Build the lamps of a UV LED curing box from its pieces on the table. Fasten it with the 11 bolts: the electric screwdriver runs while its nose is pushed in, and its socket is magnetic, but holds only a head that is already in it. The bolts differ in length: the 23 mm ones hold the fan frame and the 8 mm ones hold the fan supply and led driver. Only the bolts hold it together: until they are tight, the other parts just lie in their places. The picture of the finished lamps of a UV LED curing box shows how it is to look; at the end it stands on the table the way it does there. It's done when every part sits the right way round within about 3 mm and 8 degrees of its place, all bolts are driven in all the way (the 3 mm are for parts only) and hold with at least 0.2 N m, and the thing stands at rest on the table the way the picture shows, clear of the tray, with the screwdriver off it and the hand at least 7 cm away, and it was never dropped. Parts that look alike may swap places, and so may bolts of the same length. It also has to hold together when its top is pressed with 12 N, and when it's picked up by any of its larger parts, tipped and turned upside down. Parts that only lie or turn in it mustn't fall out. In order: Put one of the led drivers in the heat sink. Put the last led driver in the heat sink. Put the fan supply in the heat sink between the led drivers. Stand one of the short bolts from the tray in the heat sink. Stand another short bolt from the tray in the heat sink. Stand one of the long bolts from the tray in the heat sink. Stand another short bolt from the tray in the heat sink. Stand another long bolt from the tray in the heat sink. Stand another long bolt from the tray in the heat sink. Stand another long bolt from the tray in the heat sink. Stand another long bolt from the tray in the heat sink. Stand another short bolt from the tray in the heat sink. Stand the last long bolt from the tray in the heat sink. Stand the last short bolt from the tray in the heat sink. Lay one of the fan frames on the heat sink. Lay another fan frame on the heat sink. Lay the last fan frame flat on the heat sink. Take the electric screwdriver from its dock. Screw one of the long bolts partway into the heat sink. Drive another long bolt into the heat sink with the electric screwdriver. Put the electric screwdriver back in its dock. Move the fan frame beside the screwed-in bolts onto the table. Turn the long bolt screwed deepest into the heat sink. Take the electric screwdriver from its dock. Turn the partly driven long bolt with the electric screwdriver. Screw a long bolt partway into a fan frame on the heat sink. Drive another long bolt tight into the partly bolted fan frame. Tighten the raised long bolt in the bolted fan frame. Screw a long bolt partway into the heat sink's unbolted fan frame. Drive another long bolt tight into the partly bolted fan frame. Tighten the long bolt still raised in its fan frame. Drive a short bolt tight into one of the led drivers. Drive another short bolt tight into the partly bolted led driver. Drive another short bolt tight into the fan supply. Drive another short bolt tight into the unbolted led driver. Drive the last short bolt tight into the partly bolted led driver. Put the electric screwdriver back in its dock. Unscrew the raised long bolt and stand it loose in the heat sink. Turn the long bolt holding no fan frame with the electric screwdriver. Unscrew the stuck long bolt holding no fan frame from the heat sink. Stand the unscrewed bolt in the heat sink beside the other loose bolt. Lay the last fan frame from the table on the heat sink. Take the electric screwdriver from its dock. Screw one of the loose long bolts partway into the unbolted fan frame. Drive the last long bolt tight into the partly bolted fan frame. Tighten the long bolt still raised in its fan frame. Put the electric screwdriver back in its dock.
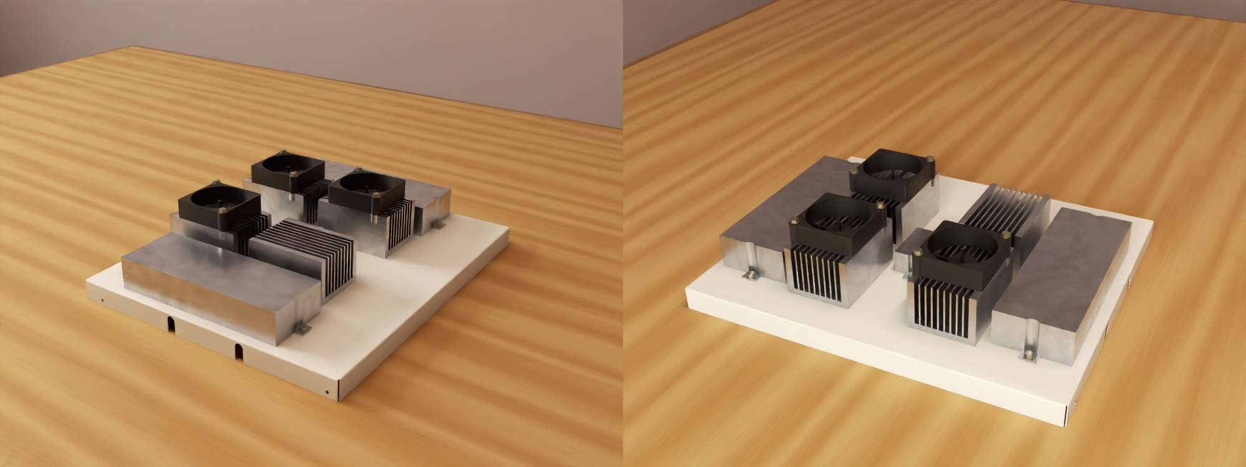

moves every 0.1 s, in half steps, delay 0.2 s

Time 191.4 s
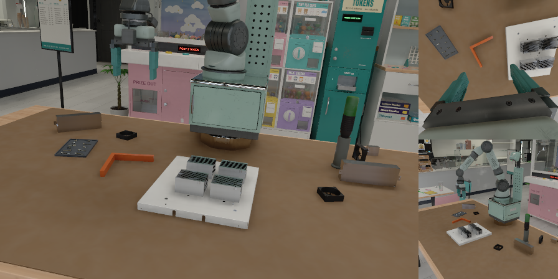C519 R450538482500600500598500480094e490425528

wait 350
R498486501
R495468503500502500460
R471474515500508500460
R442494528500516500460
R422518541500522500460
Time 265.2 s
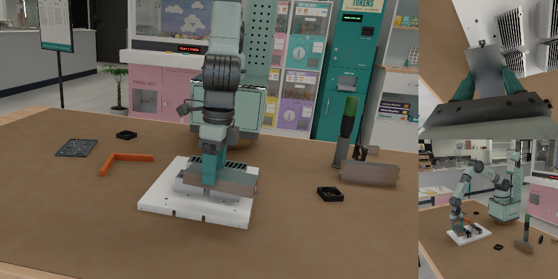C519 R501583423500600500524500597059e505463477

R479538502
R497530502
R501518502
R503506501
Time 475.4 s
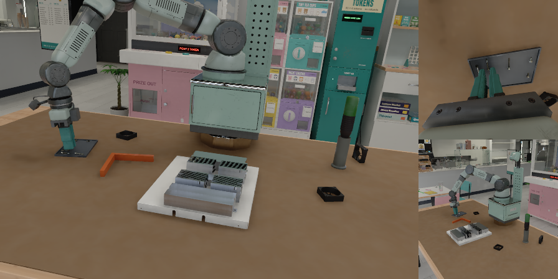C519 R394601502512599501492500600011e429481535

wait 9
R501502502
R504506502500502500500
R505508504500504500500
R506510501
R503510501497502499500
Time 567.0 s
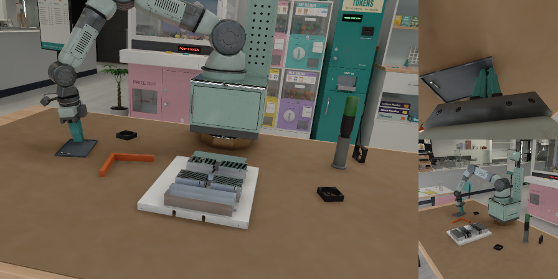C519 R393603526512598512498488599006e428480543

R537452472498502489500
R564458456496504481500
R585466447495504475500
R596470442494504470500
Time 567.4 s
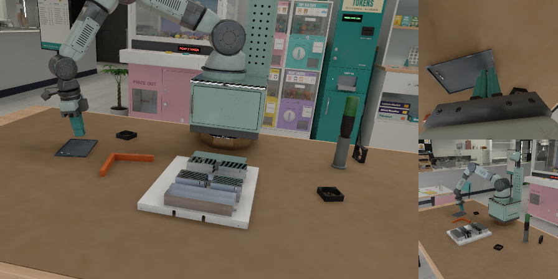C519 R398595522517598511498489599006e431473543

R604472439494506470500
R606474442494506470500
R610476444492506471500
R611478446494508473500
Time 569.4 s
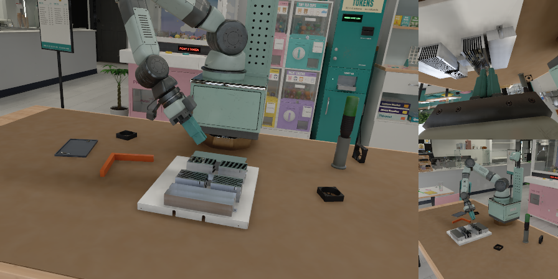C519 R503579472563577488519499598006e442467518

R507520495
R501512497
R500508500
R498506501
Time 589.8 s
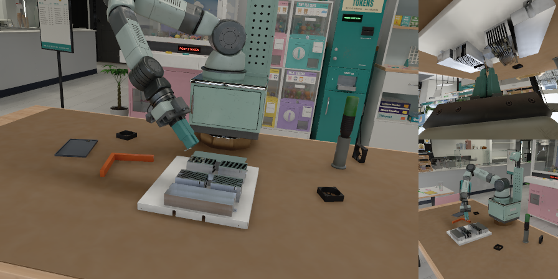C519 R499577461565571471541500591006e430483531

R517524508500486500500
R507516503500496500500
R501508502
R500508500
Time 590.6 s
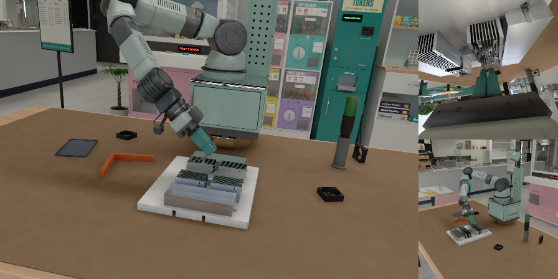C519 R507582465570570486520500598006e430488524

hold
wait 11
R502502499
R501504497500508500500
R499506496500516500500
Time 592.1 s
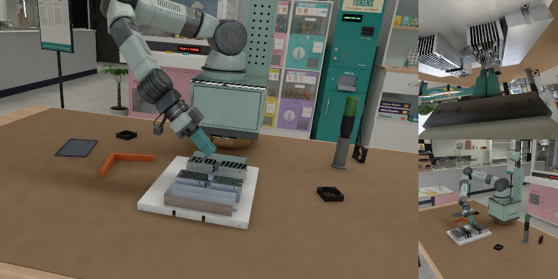C519 R506583465570570486521500598006e430489524

R499504496500514500500
hold
R500504500500502500500
R498508501
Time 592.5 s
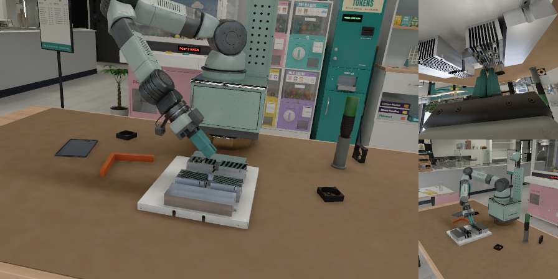C519 R506584464568570480528500596006e430488525

R500510500
R500512500
R500512500
R500512500
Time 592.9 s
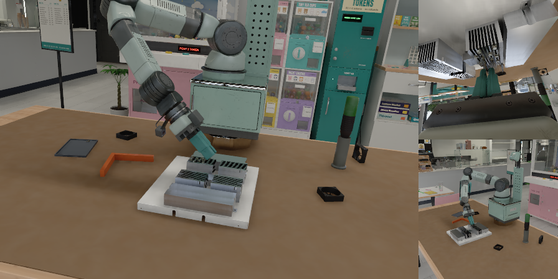C519 R506585464568570480529499596006e430490524

R500510500
R500512500
hold
R500500500
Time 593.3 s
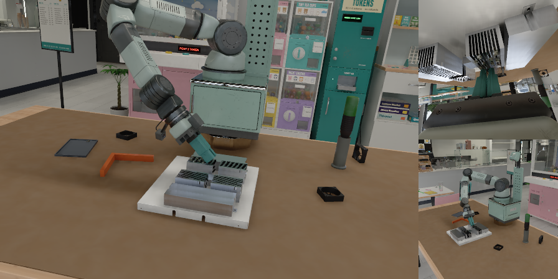C519 R506588464568570480529500596006e429492524

hold
hold
hold
hold
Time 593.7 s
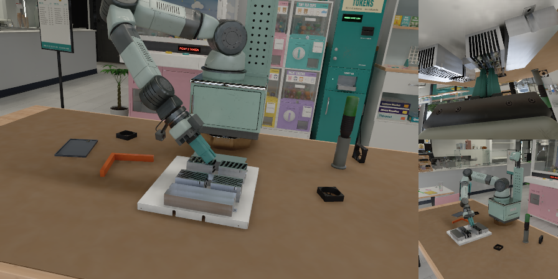C519 R507588464568570480529500596006e430491524

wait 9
R500500500500500500514
R500500500500500500505
hold
hold
R500498500
R497484502501500502500
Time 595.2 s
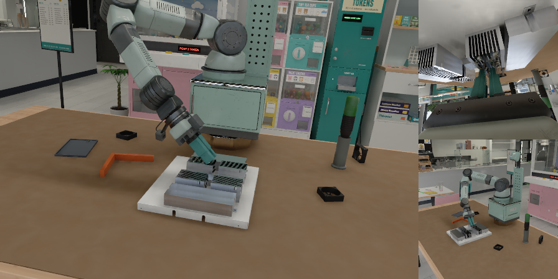C519 R507588464568570480529500596011e430491524

R488468508501498504500
R462466526503496508500
R434476545505492511500
R415488560506490515500
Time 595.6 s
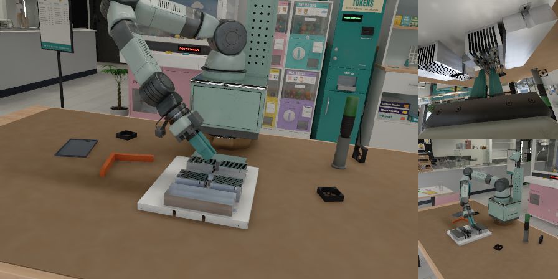C519 R505583465567572481528500596011e430485527

R406498569508488519500
R400506573509486520500
R397510573510486522500
R396512568509488523500
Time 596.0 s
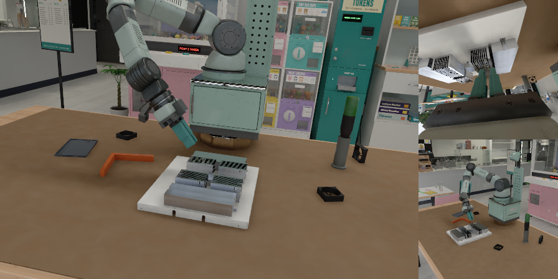C519 R487581478559580489521498598011e430476539

R395512562509488523500
R392514559507488522500
R396514554507488522500
R395514552507488522500
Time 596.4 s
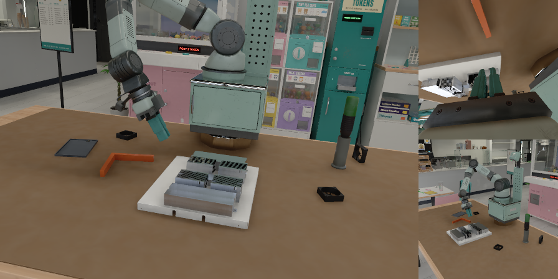C519 R466584491547588498513495599011e432469546

R392514552506488520500
R394514553505490518500
R394514553505492518500
R396514554505492518500
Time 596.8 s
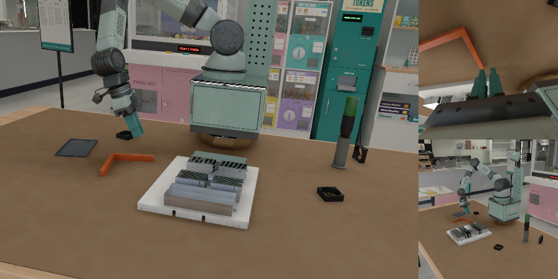C519 R444586503534594505506492600011e432468551

R397516556504492517500
R399520557504492517500
R406522557503492515500e489522527
R418522554502494513500
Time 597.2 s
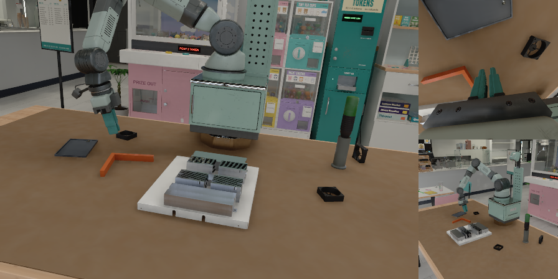C519 R422589514522597510501490599011e431470555

R432526549502496511500
R452530535503496508500
R473532521
R490524510
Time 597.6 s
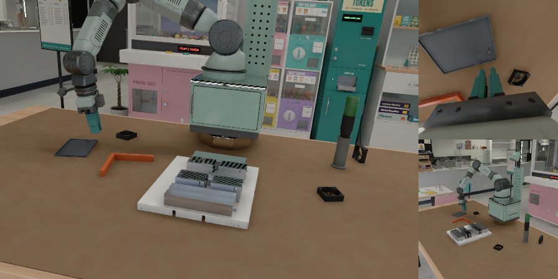C519 R406594525514598512498488599011e429475559

R497512502
R497508499
R498508501
R500506500
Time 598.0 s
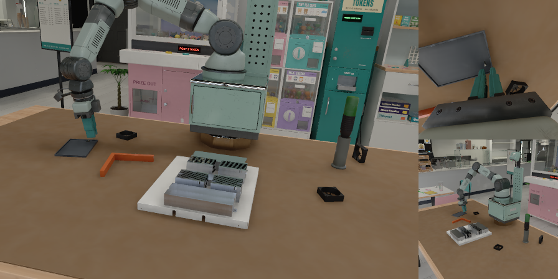C519 R404599527513598513498487599011e428478559

R500506500
hold
R500502500
hold
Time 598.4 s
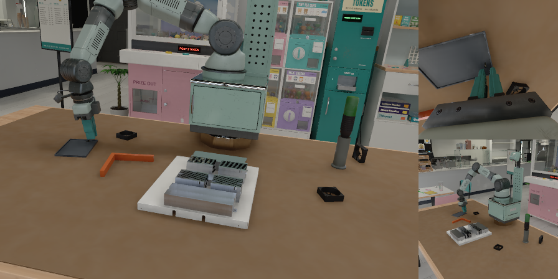C519 R404600527512598513498487599011e428479559

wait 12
R499506498498506501500
R497512495498512501500
R498516497500510500500
R499516498
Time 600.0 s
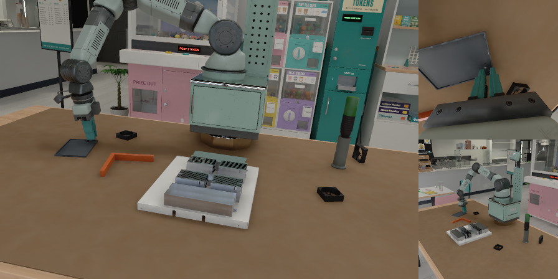C519 R404601526512598512500488599011e427479559

R500512500500502500500
hold
hold
R500502500498500501495
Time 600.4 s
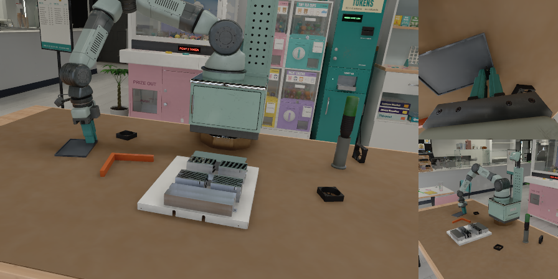C519 R403603526513598512504488599011e427481558

hold
hold
R501504497500498500497
hold
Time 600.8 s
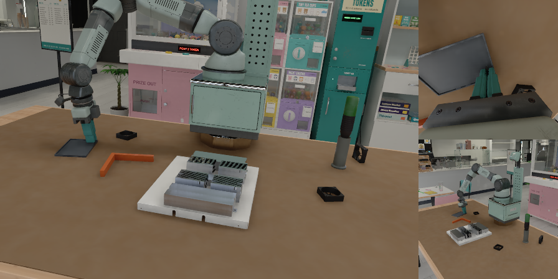C519 R403603526512599511504488599006e427481558

R501504497500500500500
hold
hold
hold
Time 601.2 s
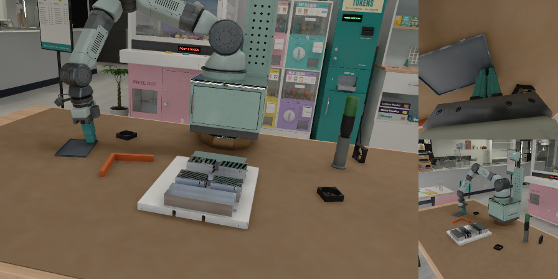C519 R403603526512599512504487599006e427481558

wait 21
R500502500
R500490500
R502472499
R521458485497500492500
R548454467496502483500
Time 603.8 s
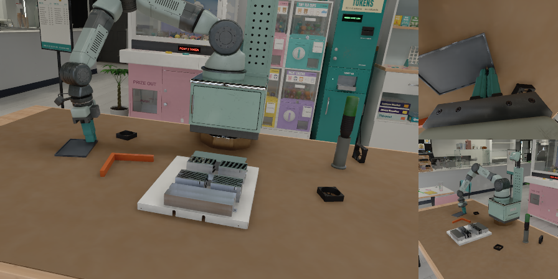C519 R403601526512599512504488599006e428479558

R574460452494502477500
R590468444494504473500e502496506
R598472441491504470500
R601476443491506470500
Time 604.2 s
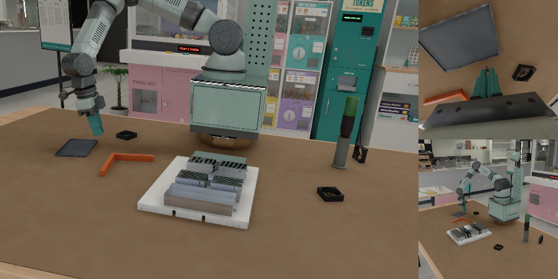C519 R417593517526596508504491599006e429475559

R601478446491506470500
R603478444491506470500
R600478448492506474500
R602478450492508474500
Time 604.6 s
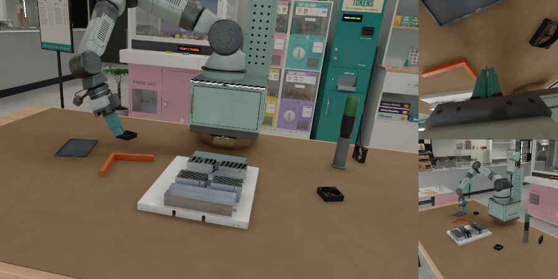C519 R437588506546589501507495600006e428477559

R598478455493508476500
R598476455494508477500
R600476456494506485500
R600480456495506489500
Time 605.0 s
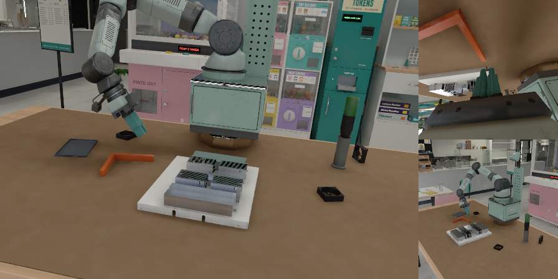C519 R458583496560580494512499599006e428479557

R599482454498506494500
R599486450499506496500
R596490449499504498500
R595494447500504500500
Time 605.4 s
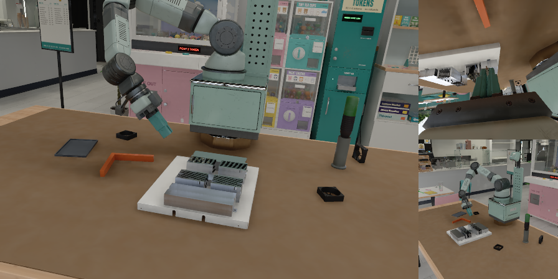C519 R479579486564577490515500599006e428477548

R591496445500506500500
R589498442500506500500
R582504446
R571510452498504501500
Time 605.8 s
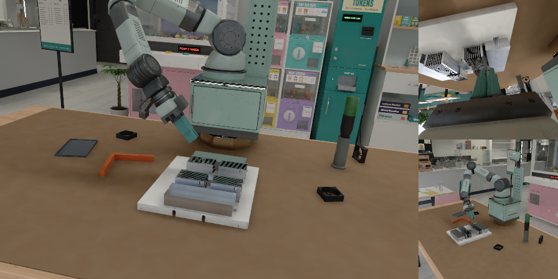C519 R498579475563577488519499598006e432475531

R546518468
R529526482
R512524492
R502514496
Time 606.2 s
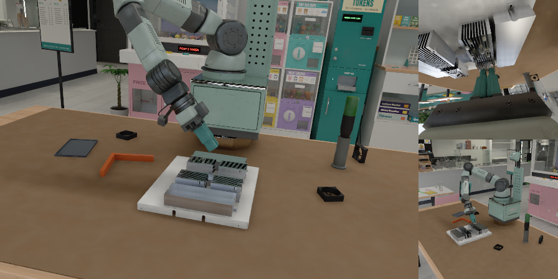C519 R509582468563577487520500598006e436477518

R499508498
R498506501
R498506501
R499506498
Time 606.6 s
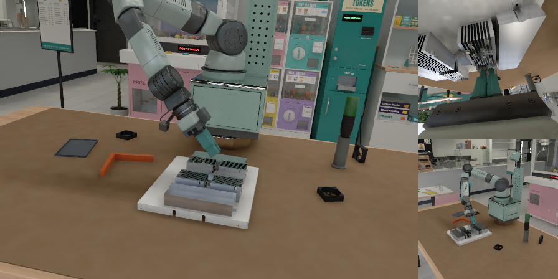C519 R509585467563577487521500598006e436479517

hold
R500502500
hold
hold
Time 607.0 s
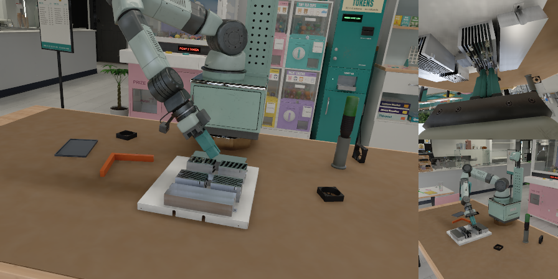C519 R509585467563577487521500598006e436480517

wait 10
R500500500502508499500
R502502499502518499500
R502502499500518500500
hold
R500502500
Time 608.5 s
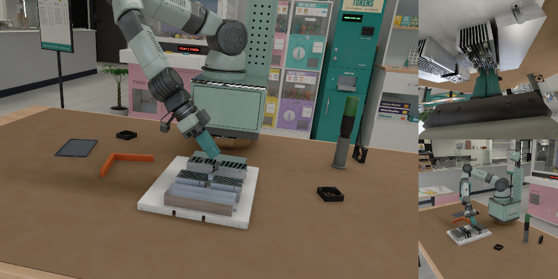C519 R509586467562577483528499596006e436479517

R500506500500500500504
R500510500
R500510500
R498510501
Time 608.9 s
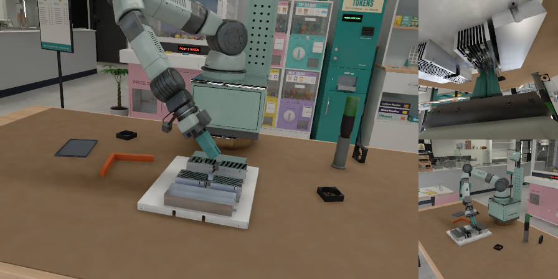C519 R509586467561577481530500595006e436480517

R499508503
R501506502
R500500500
hold
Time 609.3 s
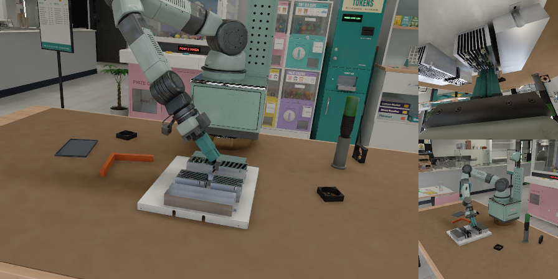C519 R509588467561577481530500595006e436481517

hold
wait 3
R500500500500500500515
R500500500500500500505
hold
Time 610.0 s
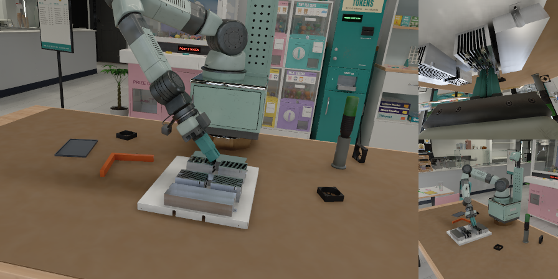C519 R509588467561577481530500595010e436481516

hold
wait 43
R500498500
R502484499
R503466498500500500540
